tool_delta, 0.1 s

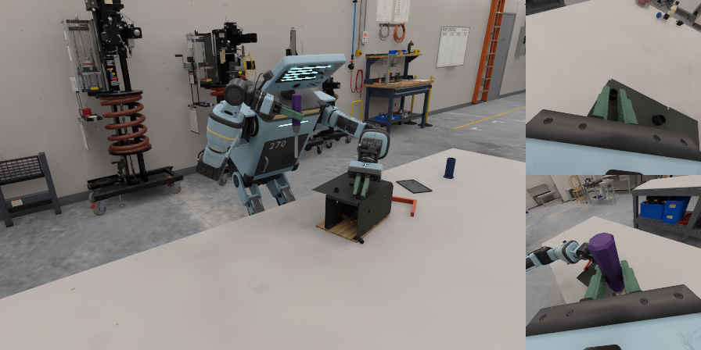R 107 181 1016, 93 38 -4, -4 0 -100, 27. L 312 456 1014, -38 58 -72, -89 -1 46, 16. Base. Camera 624, -1 35 94, 100 4 0

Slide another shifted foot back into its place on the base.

R500500500500500500473 L499500501500500500512 B500500500
